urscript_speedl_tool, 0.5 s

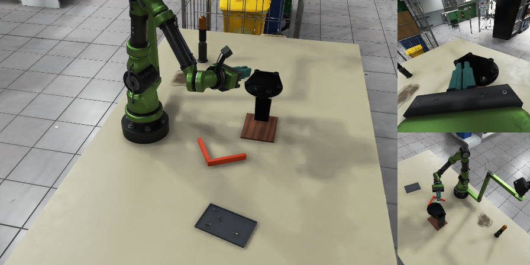R 146 645 1159, 72 23 66, 68 0 -74, 6. Camera 898, 0 61 79, 100 1 0

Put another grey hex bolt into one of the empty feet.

speedl(in_tool([-0.025, -0.001, 0.021, -0.08, 0.08, 0.01]), a=5)
rq_move(245)
